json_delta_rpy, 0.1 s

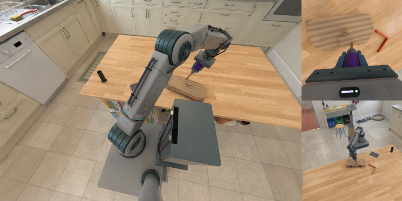R -279 -526 184, 20 -16 -97, 89 -38 25, 34. Base. Head -80 58. Camera -65 82 668, 9 -52 -85, -99 -17 0

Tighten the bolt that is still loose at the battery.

{"arm": {"position": {"x": -1.0, "y": 0.7, "z": 4.2}, "rotation": {"roll": 0.4, "pitch": 0.6, "yaw": 0.0}, "grip": 0.22}}
